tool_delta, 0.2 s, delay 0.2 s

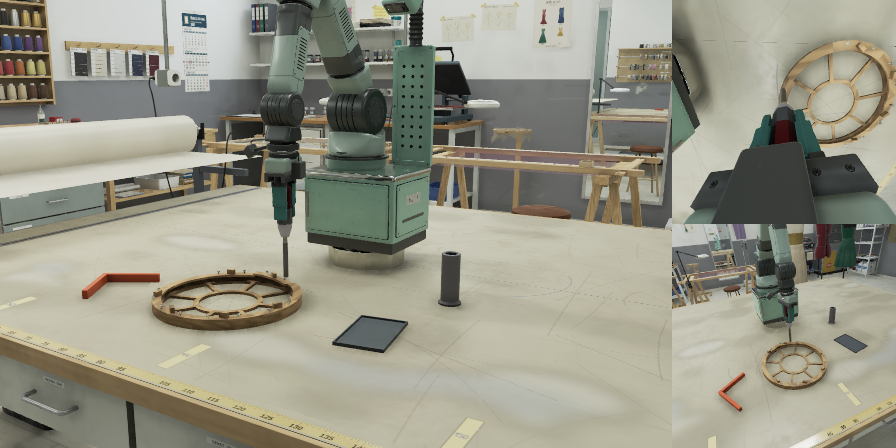R -113 291 1435, 0 100 0, -34 0 -94, 32. Camera 465, 0 22 98, 100 0 0

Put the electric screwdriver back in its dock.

R513500479500500500469
